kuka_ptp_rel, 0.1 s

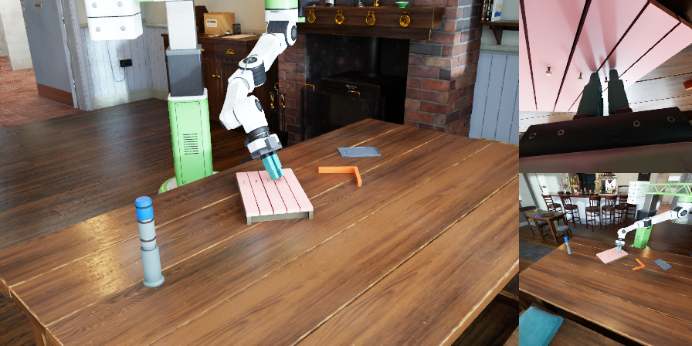R joints 122 74 -91 21 -67 56 119, 212 -734 54, 33 -40 -86, 78 63 0, 13. Torso joints 375. Base. Camera 47 -2172 625, 7 93 -36, 100 -9 -3

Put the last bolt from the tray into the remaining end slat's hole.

; hold
